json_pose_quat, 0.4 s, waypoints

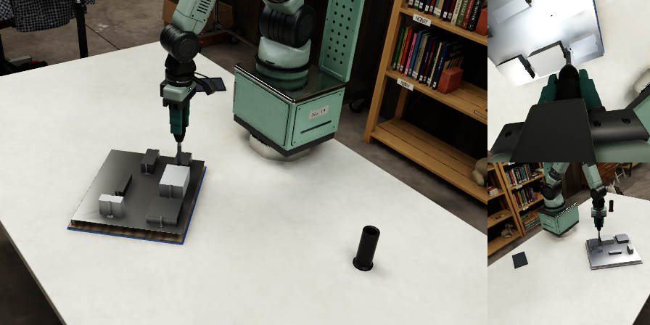R 370 6 947, 0 0 -100, -83 -56 0, 33. Camera 1040 1032 1687, -54 -62 -57, -78 62 7
{"arm": {"position": [0.370, 0.006, 0.947], "rotation": [0.002, -0.883, 0.469, 0.002], "gripper": 0.033}}

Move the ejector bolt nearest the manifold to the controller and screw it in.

{"arm": {"position": [0.370, 0.006, 0.943], "rotation": [0.002, -0.884, 0.468, 0.001], "gripper": 0.000}}
